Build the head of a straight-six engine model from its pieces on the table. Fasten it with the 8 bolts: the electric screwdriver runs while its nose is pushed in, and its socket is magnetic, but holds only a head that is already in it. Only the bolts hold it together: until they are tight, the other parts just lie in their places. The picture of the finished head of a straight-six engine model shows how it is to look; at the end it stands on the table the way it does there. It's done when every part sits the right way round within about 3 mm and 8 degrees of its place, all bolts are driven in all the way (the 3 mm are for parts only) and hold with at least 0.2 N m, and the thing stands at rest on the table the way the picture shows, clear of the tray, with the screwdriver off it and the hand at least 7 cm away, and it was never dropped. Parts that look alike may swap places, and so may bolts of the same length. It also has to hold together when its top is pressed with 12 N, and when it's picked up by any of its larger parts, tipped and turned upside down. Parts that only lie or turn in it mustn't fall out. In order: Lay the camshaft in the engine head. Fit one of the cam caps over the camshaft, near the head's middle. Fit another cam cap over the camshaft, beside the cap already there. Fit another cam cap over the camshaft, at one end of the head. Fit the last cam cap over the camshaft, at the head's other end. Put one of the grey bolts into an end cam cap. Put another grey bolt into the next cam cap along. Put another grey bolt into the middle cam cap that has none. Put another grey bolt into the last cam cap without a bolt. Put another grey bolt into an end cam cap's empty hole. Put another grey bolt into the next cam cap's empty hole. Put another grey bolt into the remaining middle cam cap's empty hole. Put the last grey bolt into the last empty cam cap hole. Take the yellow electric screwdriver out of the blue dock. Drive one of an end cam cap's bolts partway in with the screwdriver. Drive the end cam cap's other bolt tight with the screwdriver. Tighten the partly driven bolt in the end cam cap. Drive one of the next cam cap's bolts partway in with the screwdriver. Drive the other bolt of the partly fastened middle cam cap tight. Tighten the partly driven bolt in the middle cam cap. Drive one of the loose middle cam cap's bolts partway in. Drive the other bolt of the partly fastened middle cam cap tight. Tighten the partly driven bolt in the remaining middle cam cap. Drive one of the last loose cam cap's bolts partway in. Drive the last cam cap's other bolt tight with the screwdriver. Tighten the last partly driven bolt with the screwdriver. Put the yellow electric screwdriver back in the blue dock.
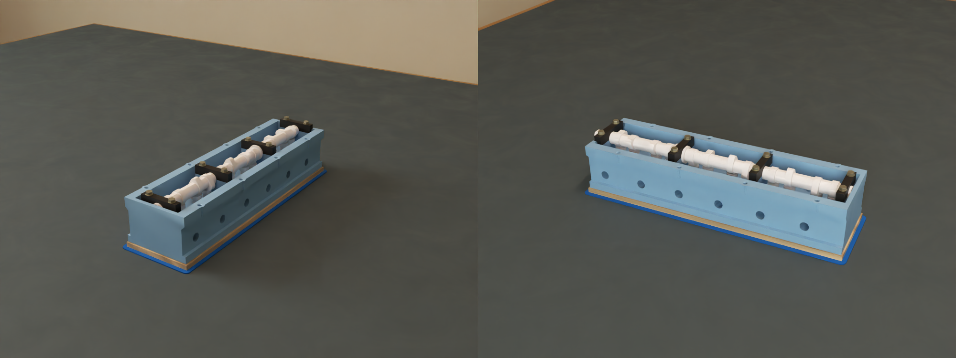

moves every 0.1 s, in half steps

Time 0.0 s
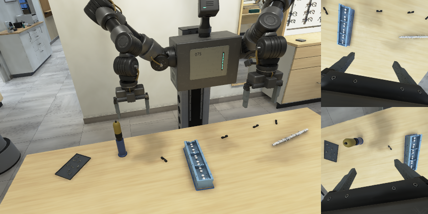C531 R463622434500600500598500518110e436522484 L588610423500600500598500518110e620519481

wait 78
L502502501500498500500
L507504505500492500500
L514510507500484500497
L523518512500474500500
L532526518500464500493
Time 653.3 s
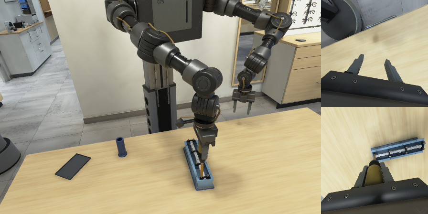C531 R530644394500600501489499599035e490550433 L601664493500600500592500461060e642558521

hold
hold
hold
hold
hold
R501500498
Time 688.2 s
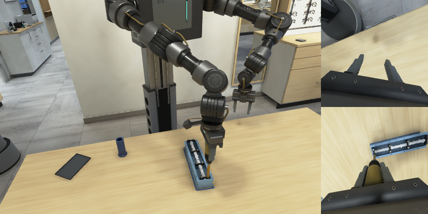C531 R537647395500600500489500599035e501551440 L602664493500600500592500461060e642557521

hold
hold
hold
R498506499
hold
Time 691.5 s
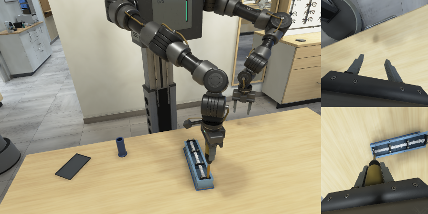C531 R537646395500600500490500599035e501551440 L602664493500600500592500461060e642557521

R498500499
R498496499
R498494499
R498488499
R496484501
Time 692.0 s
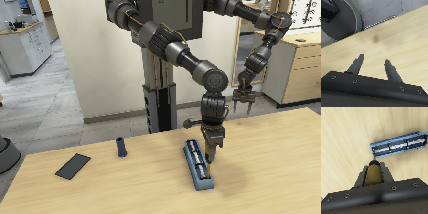C531 R537646394500600500490500599035e499550439 L602664492500600500592500461060e642558521

R492482499
R489490500
R489494500
R487496500
R490496499
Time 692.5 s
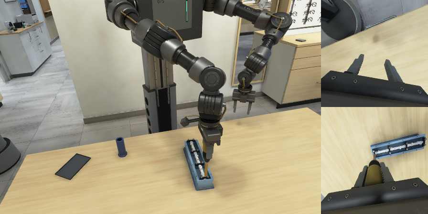C531 R534644394500600500490500599035e495547435 L602664492500600500592500461060e642557521

R489498500
R489498500
R489498500
R490498499
R490500499
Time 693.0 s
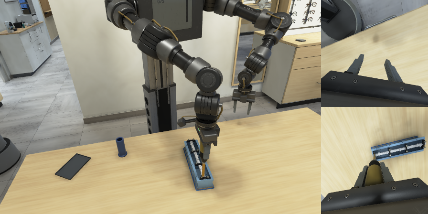C531 R531644394500600500490500599035e491546433 L602664493500600500592500461060e642557521

R492500499
R495500502
R497502501
R498502499
R498502499
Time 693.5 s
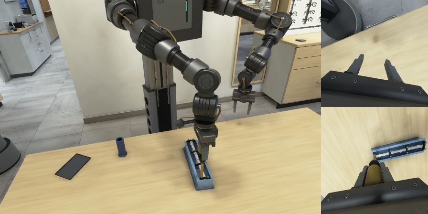C531 R530645394500600500490500599035e490546432 L602664492500600500592500461060e642557521

hold
R499502502
hold
hold
hold
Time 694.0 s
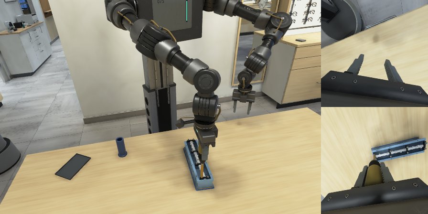C531 R530645394500600500490500599035e490546432 L602664493500600500592500461060e642557521

hold
hold
hold
hold
hold
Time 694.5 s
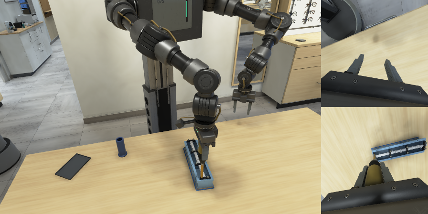C531 R530645394500600500490500599035e490546432 L602664493500600500592500461060e642558521

hold
hold
hold
hold
hold
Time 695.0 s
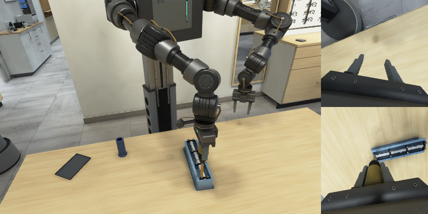C531 R530645394500600500490500599035e490546432 L602664493500600500592500461060e642557521

hold
R499498502
R499498502500496500500
R500494500500488500500
R498492499500478500500
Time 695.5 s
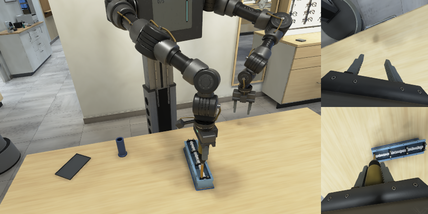C531 R530645394500600500486500599035e490546432 L602664492500600500592500461060e642558521

R501492498500466500500
R501494498500462500500
R502496501500466500500
R499500502500476500500
R500502500500488500500
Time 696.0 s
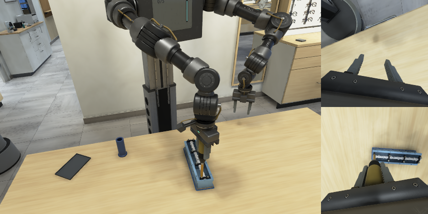C531 R530644394500600500459499591035e490544431 L602664492500600500592500461060e642557521

R500502500500494500500
R499502502
R499502502
hold
R500502500
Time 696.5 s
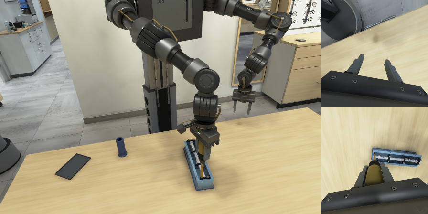C531 R530645394500600500456500590035e491545432 L602664493500600500592500461060e642557521

hold
hold
hold
hold
hold
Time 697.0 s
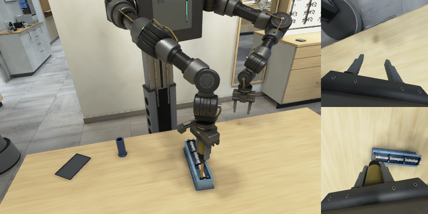C531 R530645394500600500456499590035e491545432 L602664493500600500592500461060e642557521

hold
hold
hold
hold
hold
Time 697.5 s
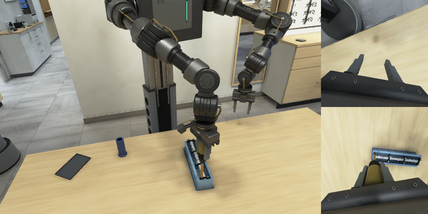C531 R530645394500600500456499590035e491545432 L602664493500600500592500461060e642557521

hold
hold
hold
hold
hold
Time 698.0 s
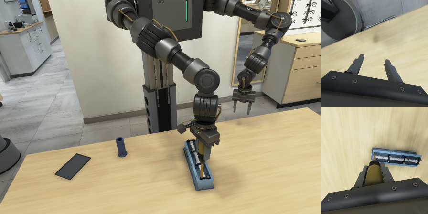C531 R530645394500600500456499590035e491545432 L602664493500600500592500461060e642557521

R500500500
R500498500500496500500
R498496499500490500500
R497494501500478500500
R499492502500468500500
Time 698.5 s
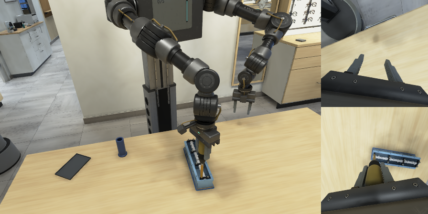C531 R530645394499600501449499586035e490544432 L602664492500600500592500461060e642557521

R500494500498462499500e496502499
R500496500498464499500
R500500500500474500500
R500500500500486500500
R500502500
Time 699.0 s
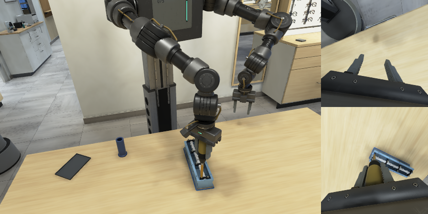C531 R530644394500600500429500570035e490544432 L602664492500600500592500461060e642557521

R499502502
R499502502
hold
R500502500
hold
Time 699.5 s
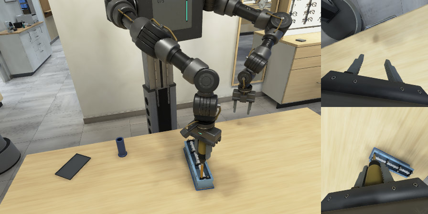C531 R530645394500600500428500570035e490545432 L602664493500600500592500461060e642557521

hold
hold
hold
hold
hold
